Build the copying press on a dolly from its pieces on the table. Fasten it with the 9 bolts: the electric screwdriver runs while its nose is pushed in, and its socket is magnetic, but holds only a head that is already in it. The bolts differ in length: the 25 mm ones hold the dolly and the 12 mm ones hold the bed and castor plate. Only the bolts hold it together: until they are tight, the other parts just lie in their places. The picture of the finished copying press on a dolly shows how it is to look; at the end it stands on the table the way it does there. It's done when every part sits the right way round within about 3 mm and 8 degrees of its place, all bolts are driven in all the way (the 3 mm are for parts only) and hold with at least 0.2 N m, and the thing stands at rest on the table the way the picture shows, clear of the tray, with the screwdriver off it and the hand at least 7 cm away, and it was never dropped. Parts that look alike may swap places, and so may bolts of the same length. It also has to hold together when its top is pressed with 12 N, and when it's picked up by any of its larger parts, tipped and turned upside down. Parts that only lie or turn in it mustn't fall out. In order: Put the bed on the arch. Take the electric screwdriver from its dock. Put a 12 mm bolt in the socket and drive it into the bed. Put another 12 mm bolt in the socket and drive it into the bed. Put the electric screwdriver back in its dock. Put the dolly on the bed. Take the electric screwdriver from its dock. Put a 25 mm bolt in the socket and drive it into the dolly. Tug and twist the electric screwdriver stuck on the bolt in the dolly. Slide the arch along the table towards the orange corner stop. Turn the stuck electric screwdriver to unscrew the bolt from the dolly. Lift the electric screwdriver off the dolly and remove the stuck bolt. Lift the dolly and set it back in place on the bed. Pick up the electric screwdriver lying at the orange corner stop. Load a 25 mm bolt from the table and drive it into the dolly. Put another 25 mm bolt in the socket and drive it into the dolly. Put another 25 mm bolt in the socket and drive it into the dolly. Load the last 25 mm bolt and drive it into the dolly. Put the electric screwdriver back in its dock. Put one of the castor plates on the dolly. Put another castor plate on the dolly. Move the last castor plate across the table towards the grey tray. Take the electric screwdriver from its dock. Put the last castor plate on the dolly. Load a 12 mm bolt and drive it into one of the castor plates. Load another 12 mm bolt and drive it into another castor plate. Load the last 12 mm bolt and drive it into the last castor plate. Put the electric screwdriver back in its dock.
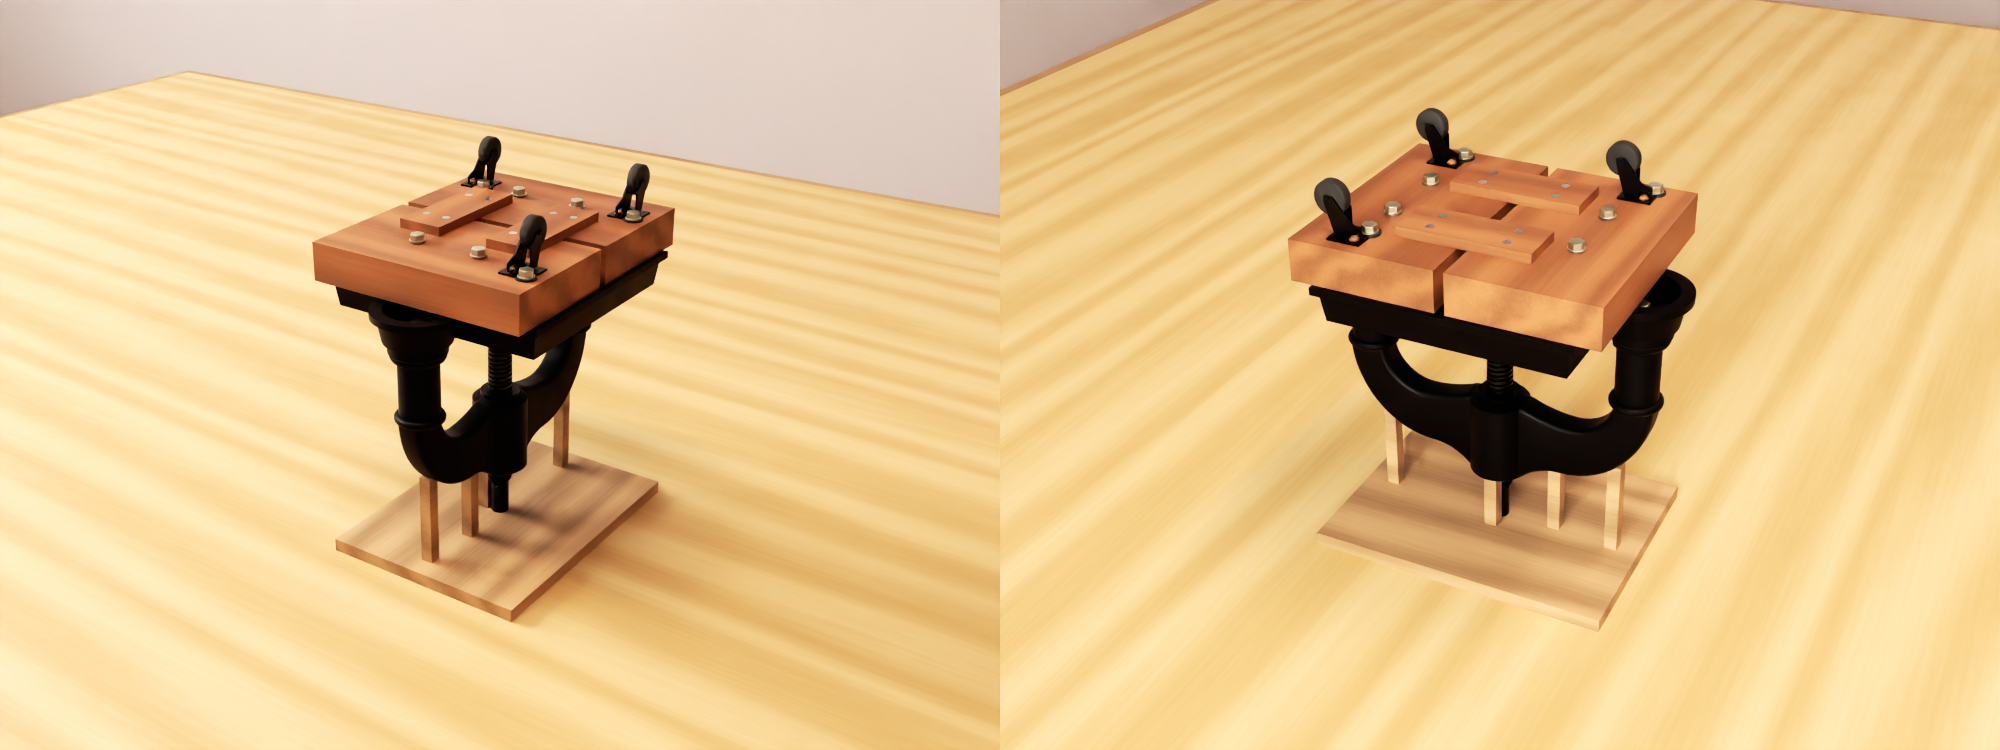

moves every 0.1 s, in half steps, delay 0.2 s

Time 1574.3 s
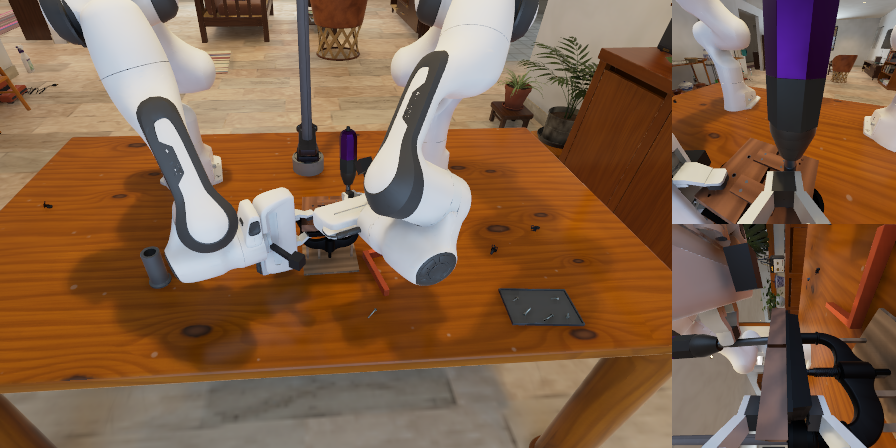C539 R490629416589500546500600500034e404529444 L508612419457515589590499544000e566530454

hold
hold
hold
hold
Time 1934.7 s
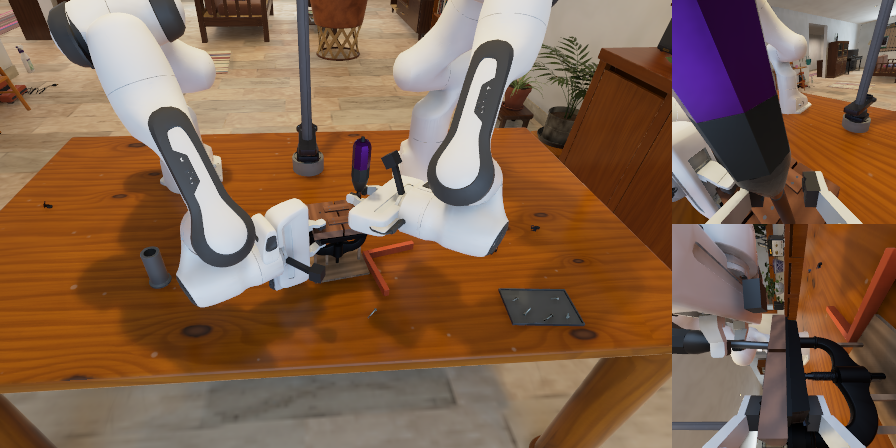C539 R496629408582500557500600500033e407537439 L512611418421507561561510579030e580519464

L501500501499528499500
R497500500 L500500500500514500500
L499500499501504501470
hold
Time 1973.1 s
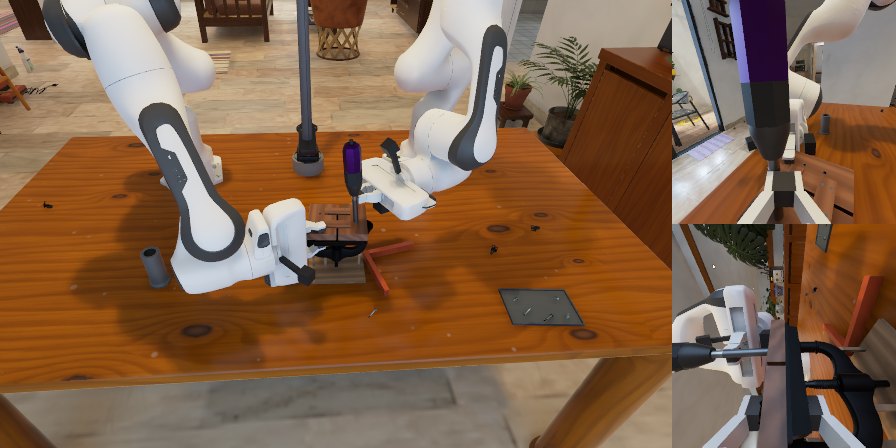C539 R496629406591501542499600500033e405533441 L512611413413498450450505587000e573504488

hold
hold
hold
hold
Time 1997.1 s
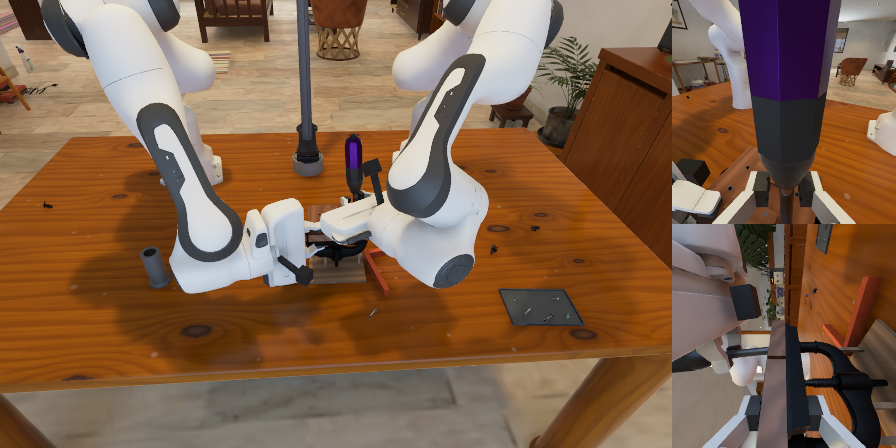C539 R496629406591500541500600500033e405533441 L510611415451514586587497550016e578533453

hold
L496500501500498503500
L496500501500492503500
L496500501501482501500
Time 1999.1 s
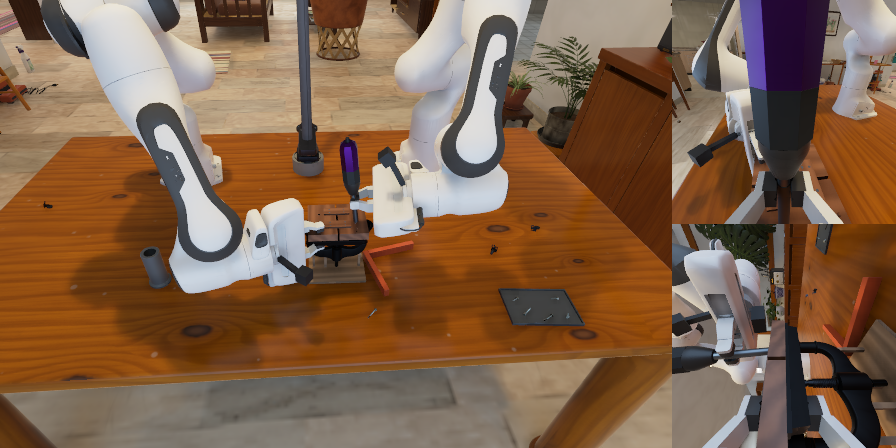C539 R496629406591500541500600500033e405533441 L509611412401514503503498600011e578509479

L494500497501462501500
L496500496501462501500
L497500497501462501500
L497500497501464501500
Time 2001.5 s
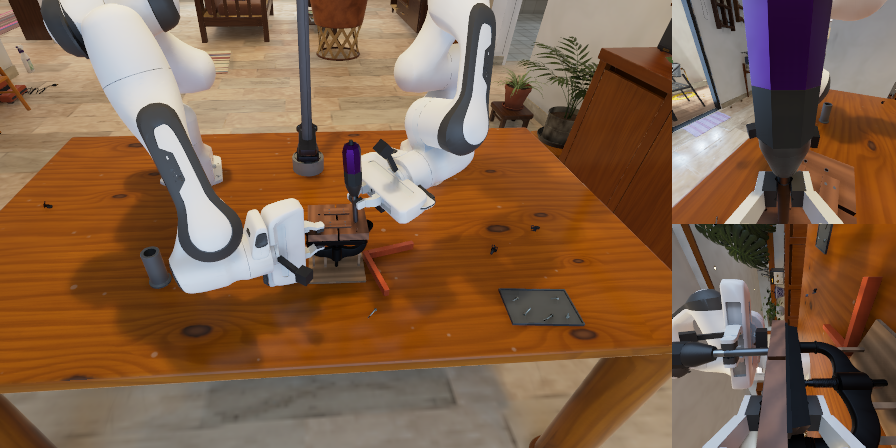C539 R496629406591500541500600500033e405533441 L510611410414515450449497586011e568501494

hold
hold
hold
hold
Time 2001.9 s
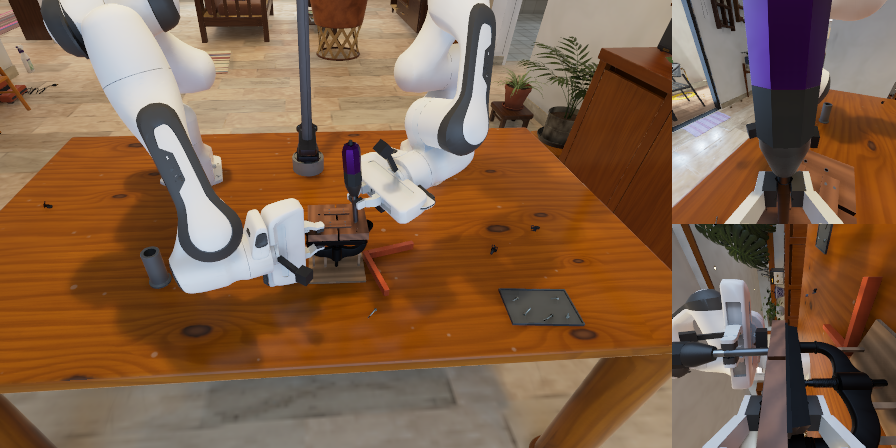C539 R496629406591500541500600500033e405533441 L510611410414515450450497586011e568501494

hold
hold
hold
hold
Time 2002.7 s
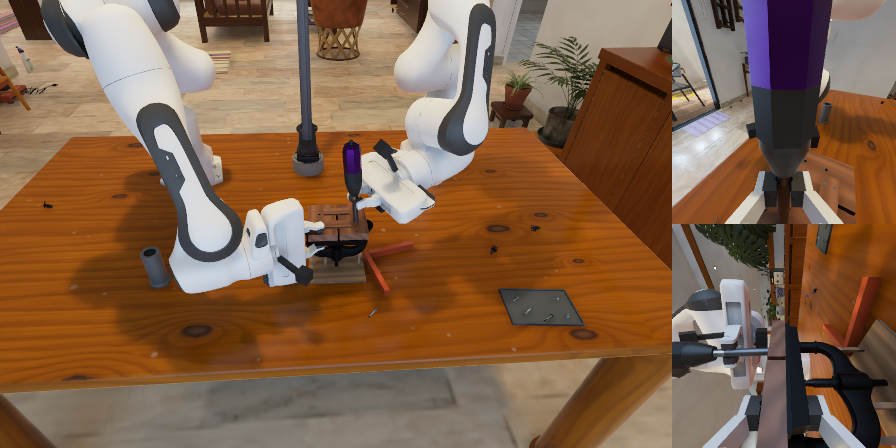C539 R496629406591500541500600500033e405533441 L510611410414515451450497586011e568501494

hold
hold
hold
hold
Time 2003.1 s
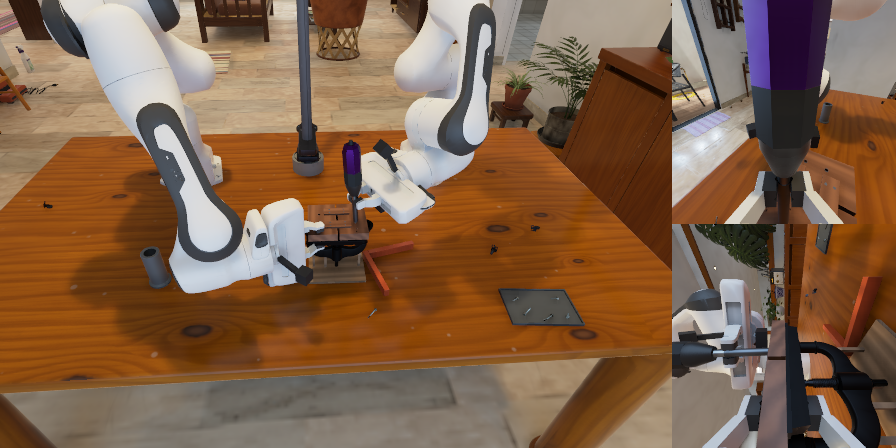C539 R496629406591500541500600500033e405533441 L510611410414515450450497586011e568501494

hold
hold
hold
hold
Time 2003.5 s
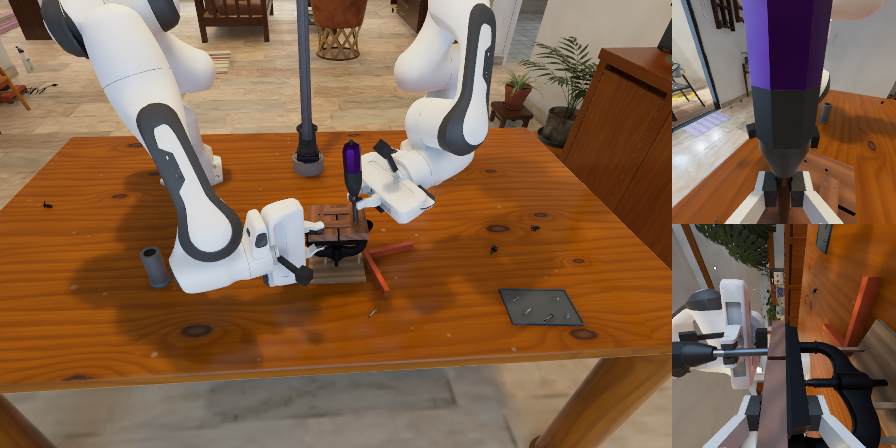C539 R496629406591500541500600500033e405533441 L510611410414514450450497586011e568501494

hold
hold
L494500500499502501519
L493500499
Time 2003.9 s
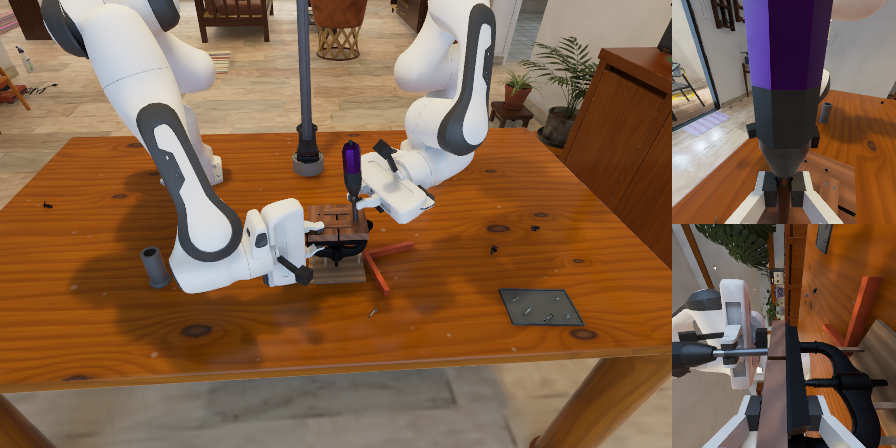C539 R496629406591500541500600500033e405533441 L510611410414515451450497586011e568501494

hold
hold
hold
L503498503499508501500
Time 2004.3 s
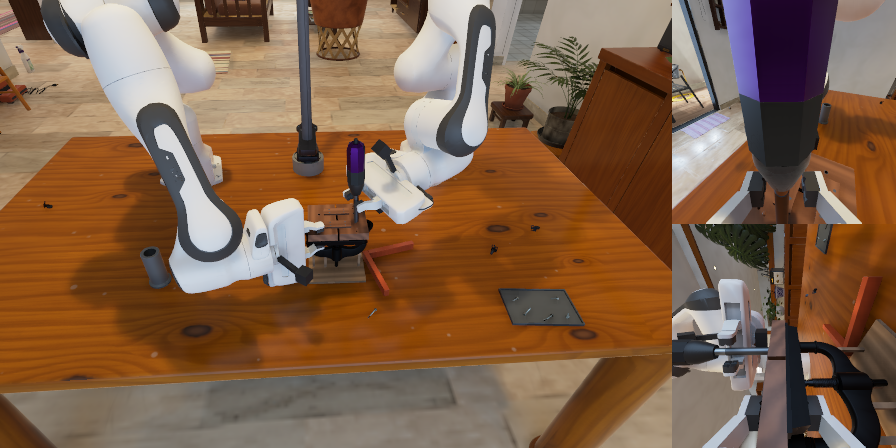C539 R496629406591500541500600500033e405533441 L509611410414514451450498587030e569502494

L503498506494522503500
L503500506497538503500
L500500506500552503500
L499500504501560501500
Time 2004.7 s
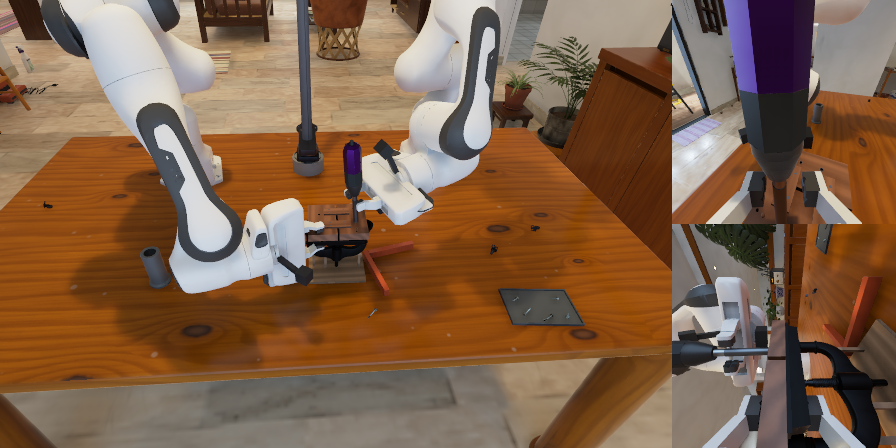C539 R496629406591500541500600500033e405533441 L509611411409512461460499592030e570502492

L500500503503562500500
L500500503503560500500
L501500504503560500500
L501500504503560500500
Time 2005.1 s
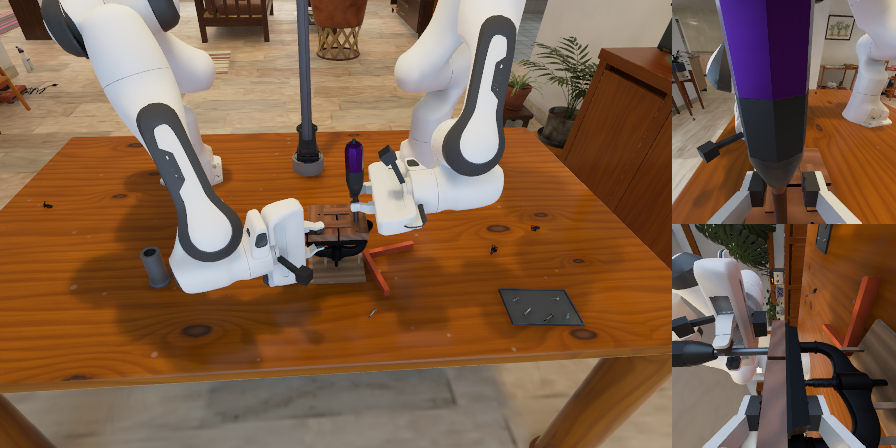C539 R496629406591500541500600500033e405533441 L509611412401512508508497600030e579509478

L501500504503560500500
L500500506503562500500
L501502504503560500500
L503502503503560500500
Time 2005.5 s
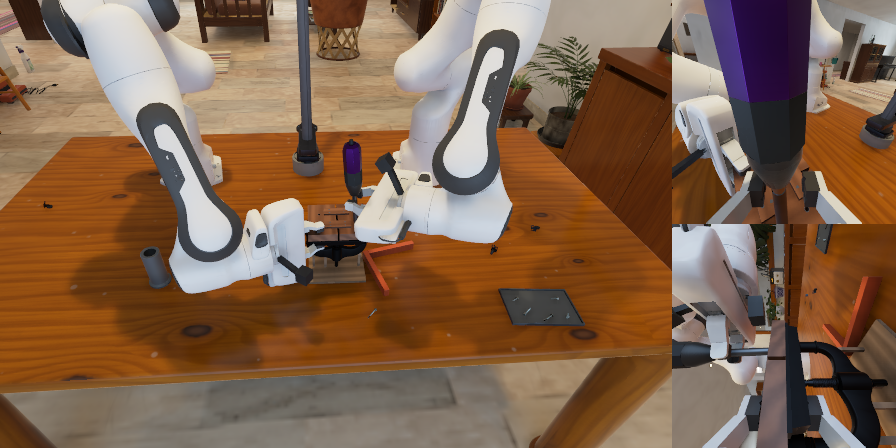C539 R496629406591500541500600500033e405533441 L509611413412511546546495589030e582516468

L501502501503560500500
L501500501503550500500
L501500501503538500500
L503500500501522501500
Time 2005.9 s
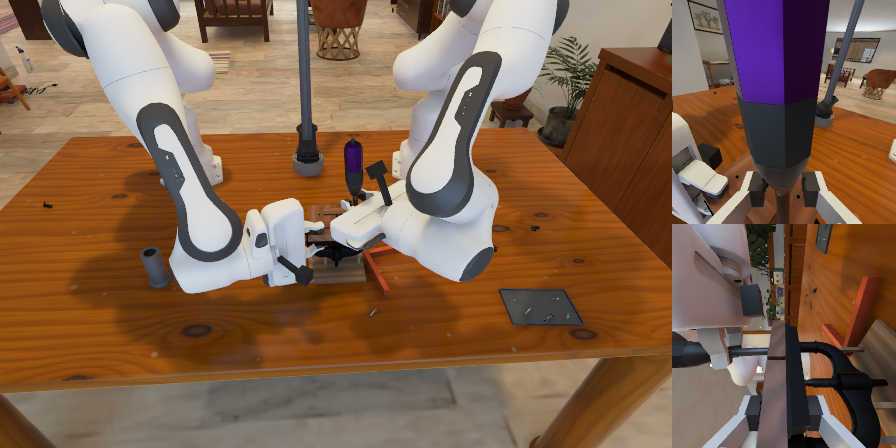C539 R496629406591500541500600500033e405533441 L510611414440510579579493561030e580529456

R500500500 L499500501501508501470
hold
hold
hold
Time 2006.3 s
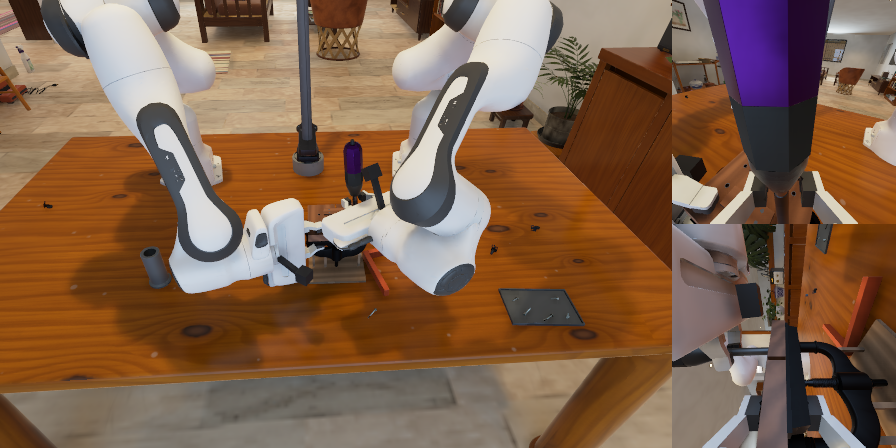C539 R496629406591500541500600500033e405533441 L510611414451509587586492550011e578535451

L499500499
L499500499500494500500
L497500497499484501500e516488510
L499500496499474501500
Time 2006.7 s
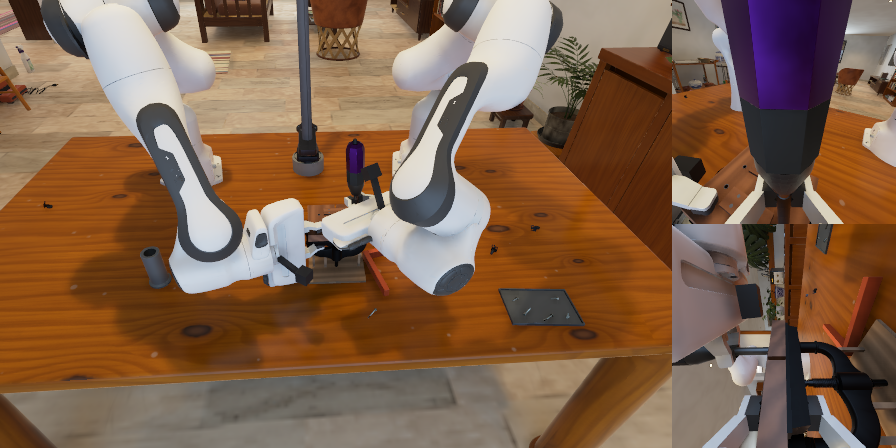C539 R496629406591500541500600500034e405533441 L510611414450509586586492550011e578535451

L499500496499466501500
L499502496499462501500
L499502496499462501500
L499502496500462500500
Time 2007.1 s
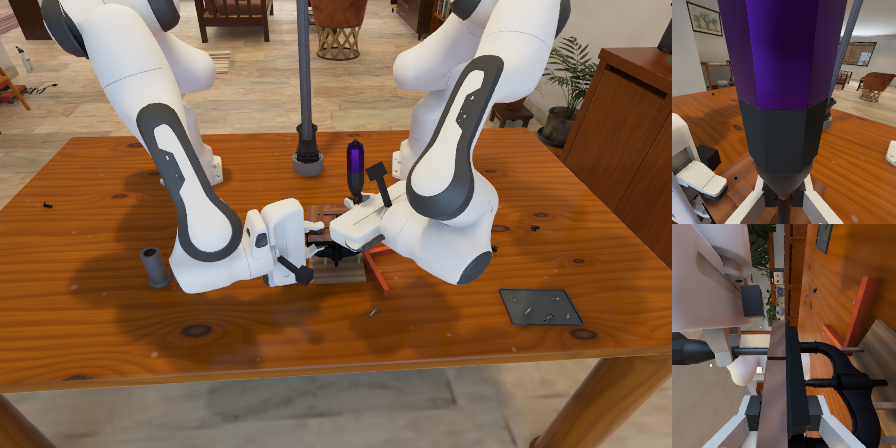C539 R496629406591500541500600500034e405533441 L510611414431509572572492569011e582528457

L500500494499462499500
L500500494497460500500
L501500496497462500500
L501500496497460500500
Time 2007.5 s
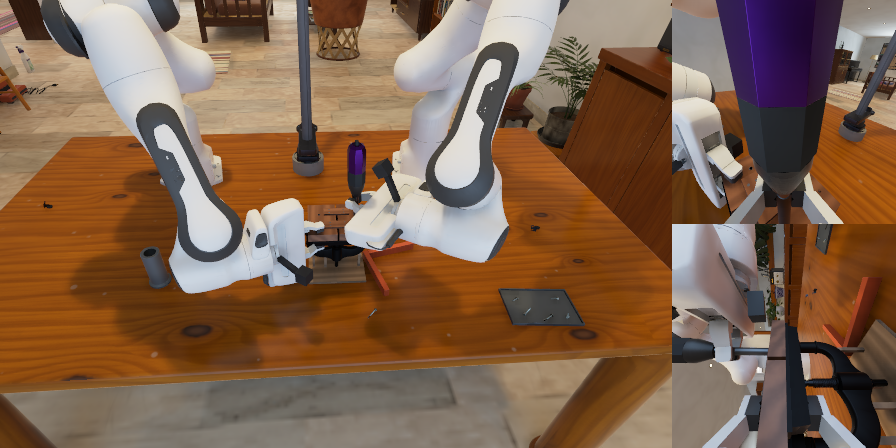C539 R496629406591500541499600500034e405533441 L509611413416509553553492585011e583522462

L501500496499462499500
L501500496499464499500
L501500496499462499500
L503500494500462500500
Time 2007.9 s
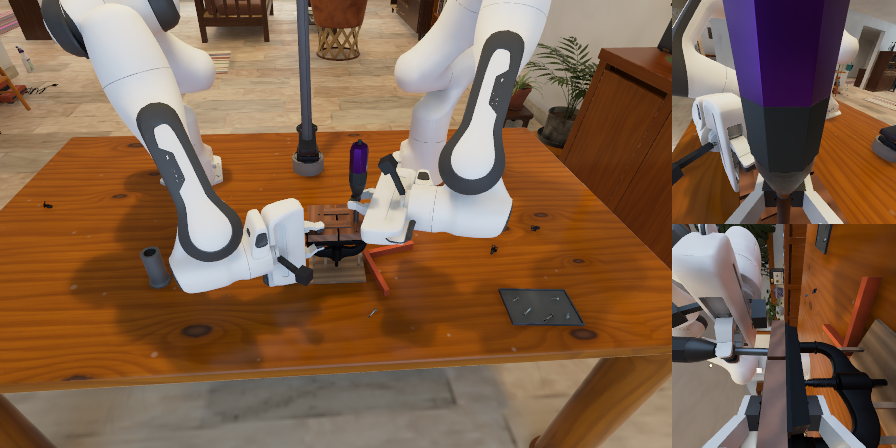C539 R496629406591500541500600500034e405533441 L509611412403509524523492597011e582513472

L503500494500462500500
L503500494500462500500
L504500496499460499500
L504500499499464499500
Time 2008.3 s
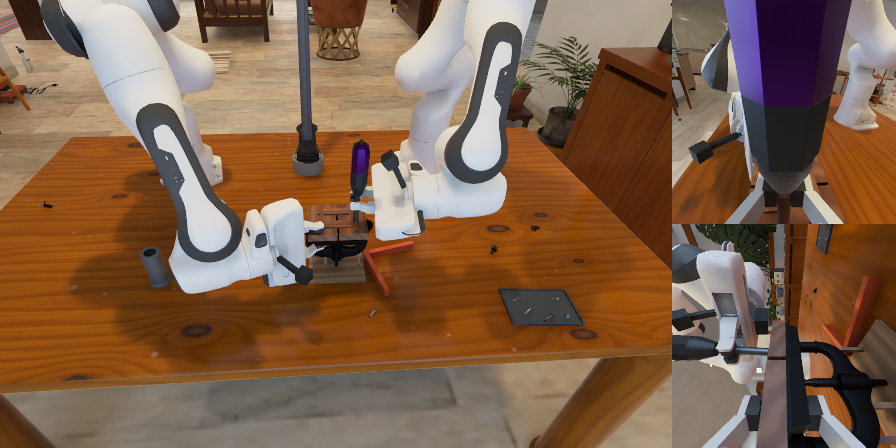C539 R495629406591500541500600500033e405533441 L509611411400509499498492600011e580510477

L504500499499464499500
R500500500499500499500 L504500496499460499500
L504500499500464500500
L504500499500468500500
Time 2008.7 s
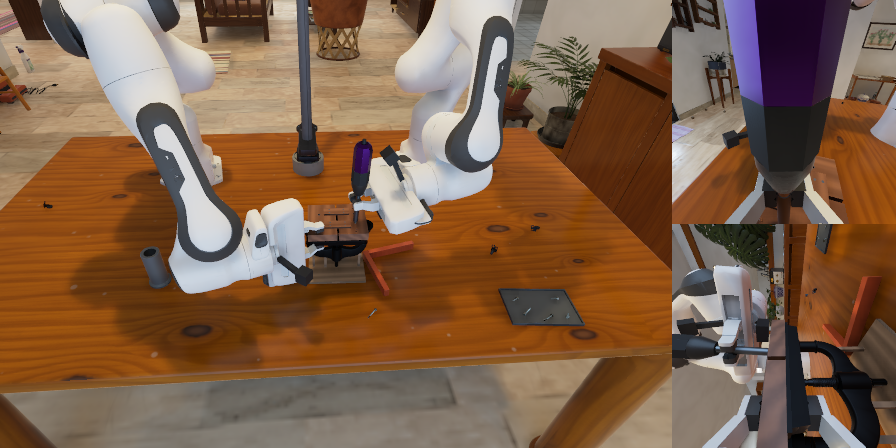C539 R495629406591500541499600500034e405533441 L510611410405509470470492595011e575505485

L501500499499476499500
L500500500500484497500
hold
hold
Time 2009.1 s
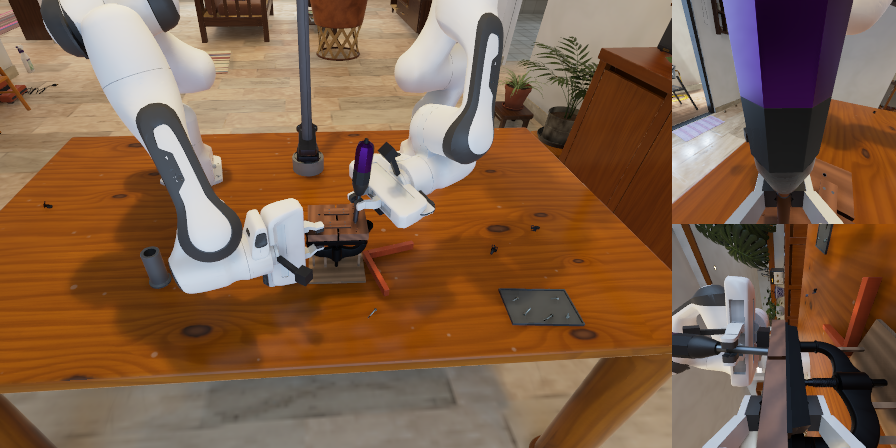C539 R495629406591500541500600500034e405533441 L510611410413509451451492587011e571503490

hold
hold
hold
hold
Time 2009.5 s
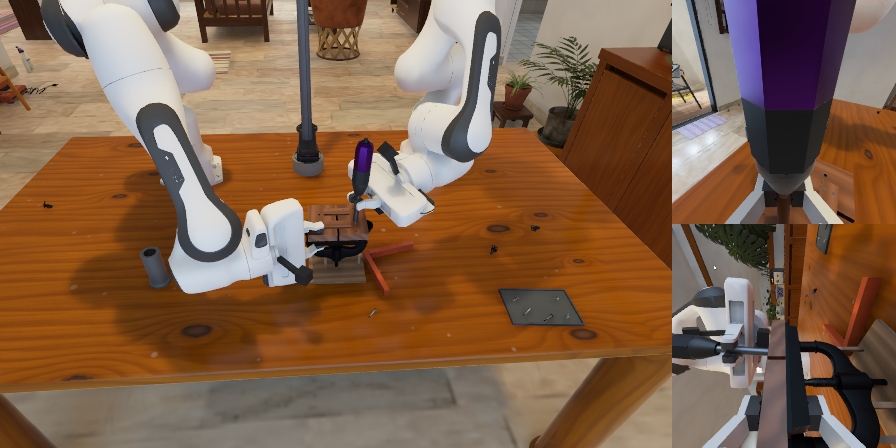C539 R495629406591500541500600500034e405533441 L510611410414509450450492586011e570502491

hold
R501500501
hold
L500500503500502500500
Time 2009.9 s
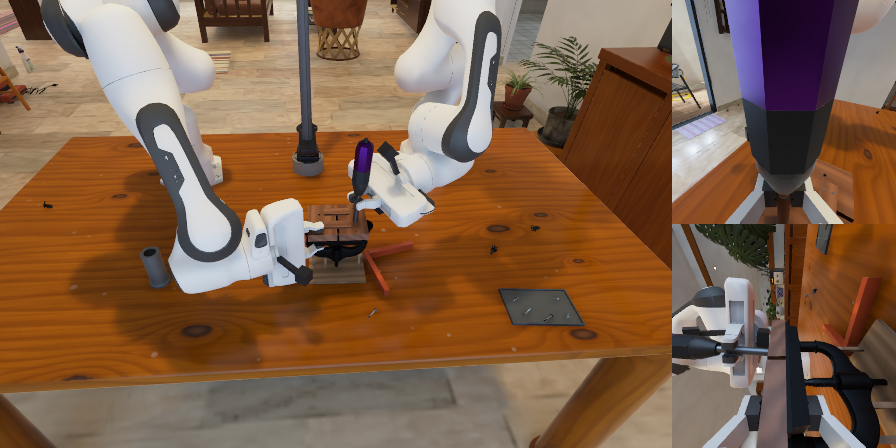C539 R495629406591500541500600500034e405533441 L510611410413509451450492586011e570502491

hold
hold
hold
hold
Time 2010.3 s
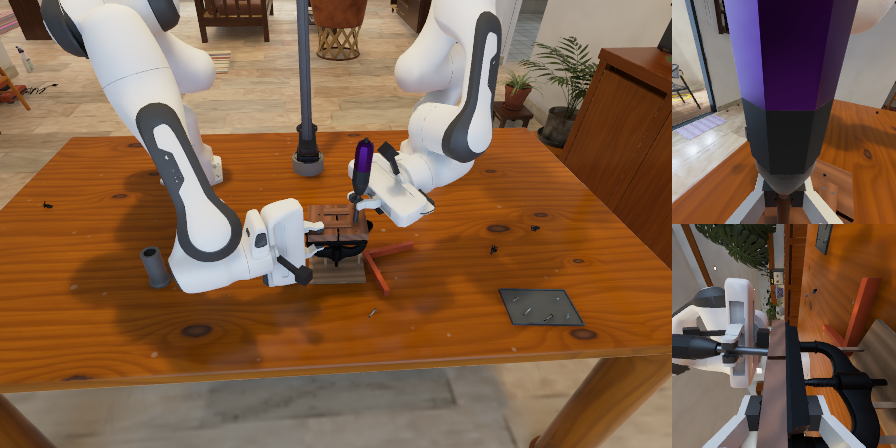C539 R495629406591500541500600500034e405533441 L510611410414509450450492586011e570502491

hold
hold
hold
hold
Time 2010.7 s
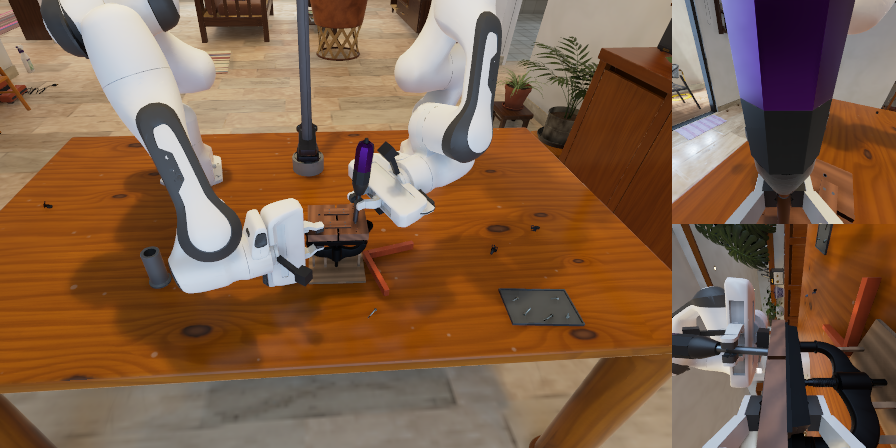C539 R495629406591500541500600500034e405533441 L510611410414509451450492586011e571503491

hold
hold
hold
hold
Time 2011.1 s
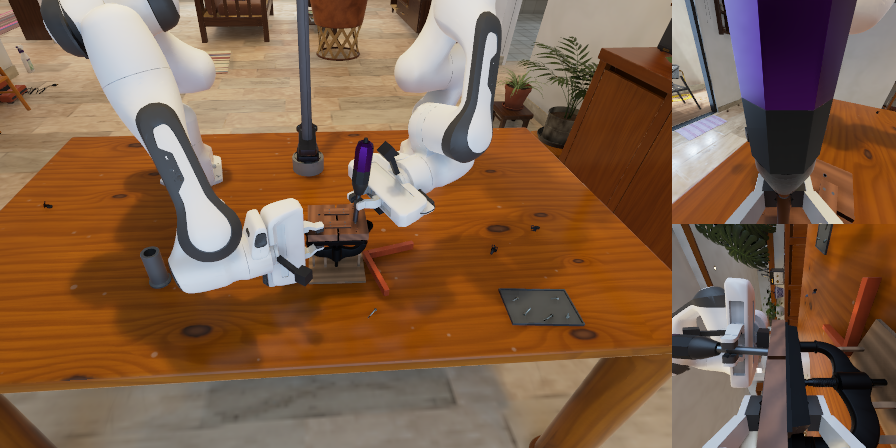C539 R495629406591500541500600500034e405533441 L510611410414509451450492586011e571503491

hold
hold
hold
hold
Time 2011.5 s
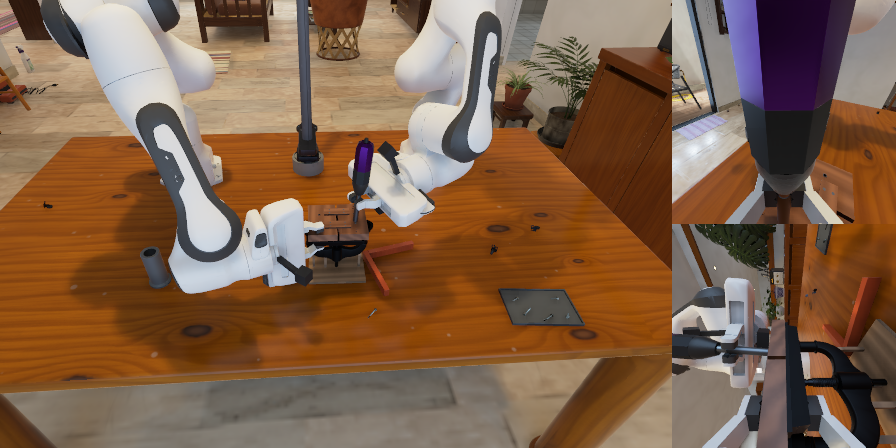C539 R495629406591500541500600500034e405533441 L510611410413509451450492586011e571502491

hold
hold
hold
hold
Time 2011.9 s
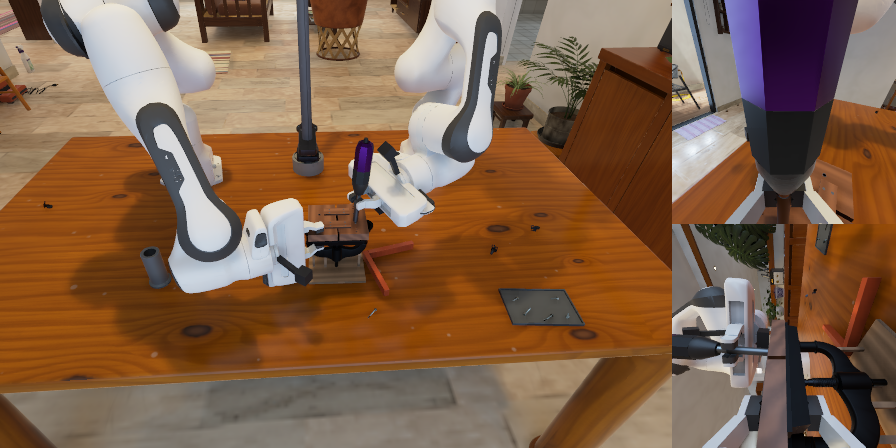C539 R495629406591500541500600500034e405533441 L510611410414509450450492586011e571502491

hold
hold
hold
hold
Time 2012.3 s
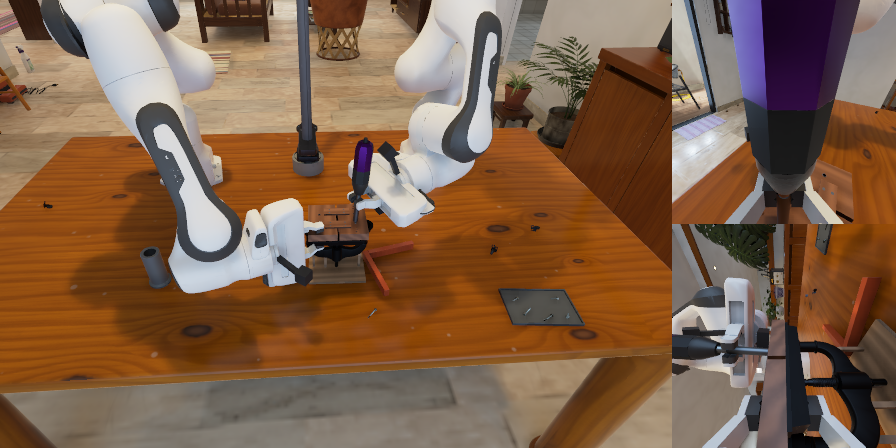C539 R495629406591500541500600500034e405533441 L510611410413509451450492586011e571503491

hold
hold
hold
hold
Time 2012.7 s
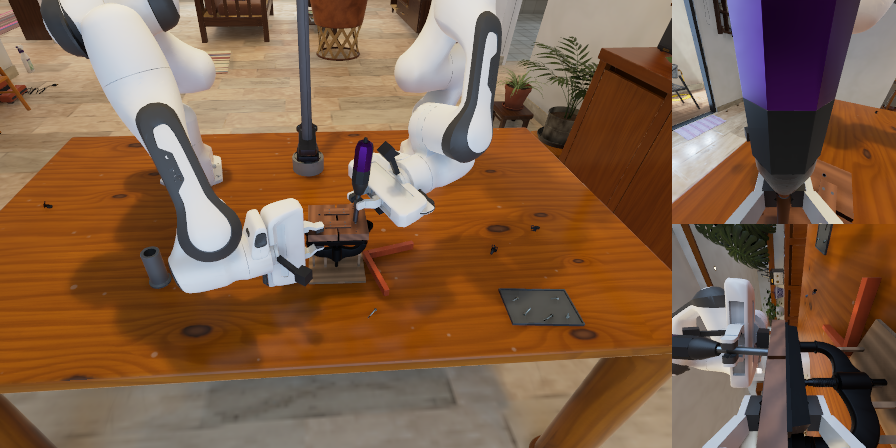C539 R495629406591500541500600500034e405533441 L510611410413509451451492587011e571503491

hold
hold
hold
hold
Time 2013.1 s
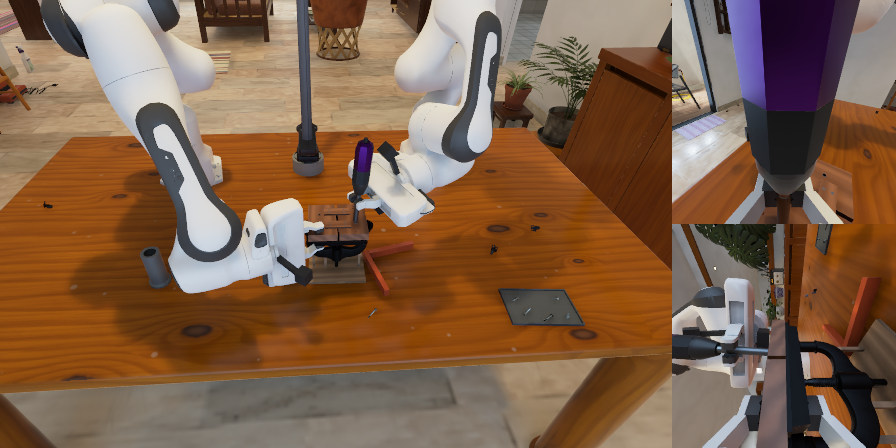C539 R495629406591500541500600500034e405533441 L510611410413509451451492587011e571502491

hold
hold
hold
hold
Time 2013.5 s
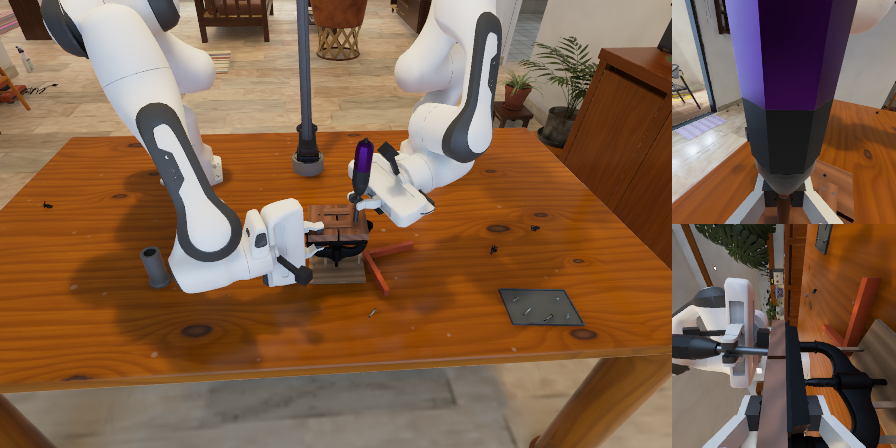C539 R495629406591500541500600500034e405533441 L510611410414509450449493586011e570502491

hold
hold
L501500501501502499519
hold
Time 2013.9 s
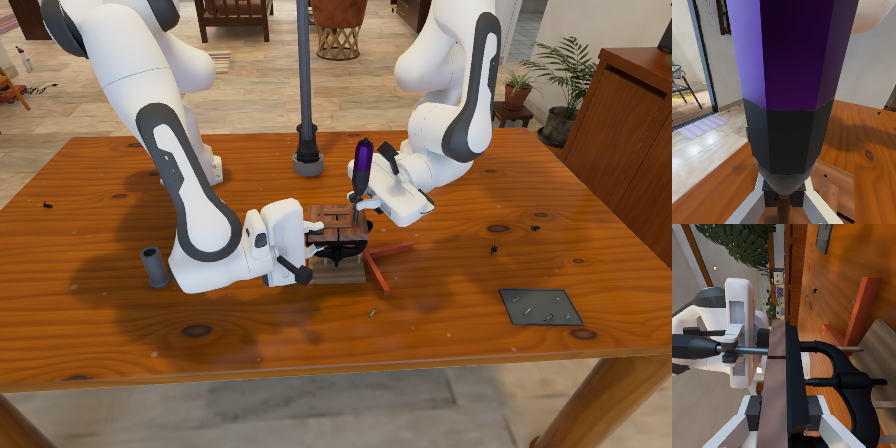C539 R495629406591500541500600500034e405533441 L510611410414509450450492586011e570502491

hold
hold
hold
hold
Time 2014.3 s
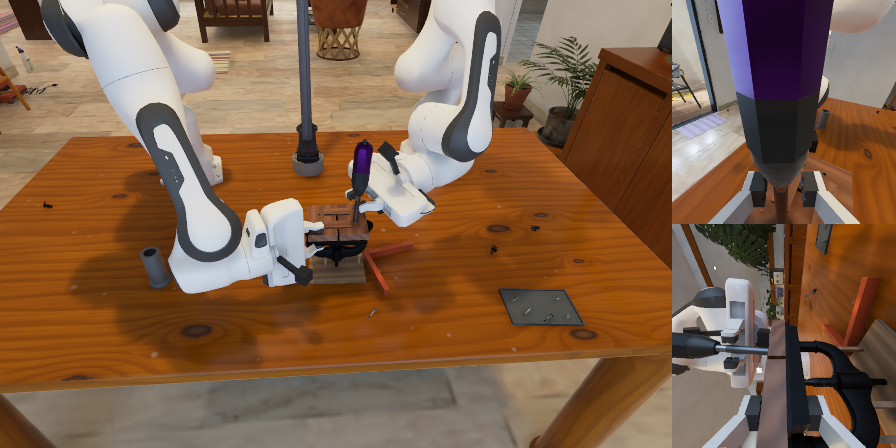C539 R495629406591500541500600500033e405533441 L510611410414510451450492586030e570502491

L499500499500506503500
L499500499501518504500
L500500500501532504500
L499498501500546506500
